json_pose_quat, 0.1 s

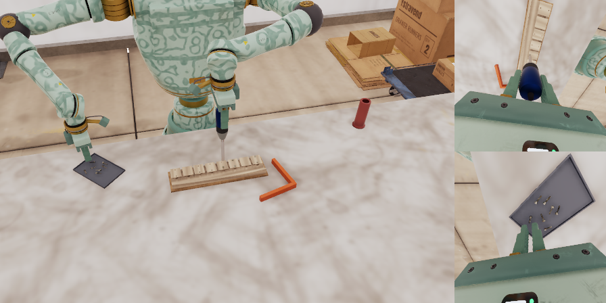R 345 -411 798, 0 0 -100, 97 23 0, 9. L 486 23 987, 0 0 -100, -100 -1 0, 37. Base. Camera 1365 -165 1711, -71 16 -69, 22 98 0
{"right": {"position": [0.345, -0.411, 0.798], "rotation": [0.000, -0.620, -0.784, 0.001], "gripper": 0.009}, "left": {"position": [0.486, 0.023, 0.987], "rotation": [0.002, 0.710, -0.705, -0.001], "gripper": 0.037}, "base": [0.000, 0.000, 0.000]}

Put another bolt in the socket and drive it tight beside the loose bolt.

{"right": {"position": [0.344, -0.411, 0.797], "rotation": [0.001, -0.636, -0.772, 0.001], "gripper": 0.016}, "left": {"position": [0.486, 0.023, 0.988], "rotation": [0.003, 0.709, -0.705, 0.000], "gripper": 0.027}}
